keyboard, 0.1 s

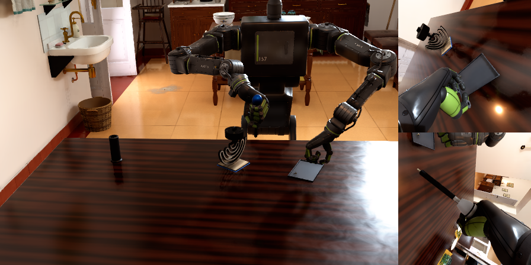R 151 553 1298, -23 60 -77, 97 18 -15, 0, tips 35 63 103, 20 37 69, 5 35 69, -9 31 64, -22 30 62. L 413 781 1445, 6 97 -22, 89 -15 -43, 0, tips 18 -36 106, 19 -58 108, 6 -43 74, -10 -40 66, -21 -39 60. Base. Camera 828, -1 40 92, 100 4 0

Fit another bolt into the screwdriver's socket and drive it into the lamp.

R> a4 r8 w20 k3 q3 j1
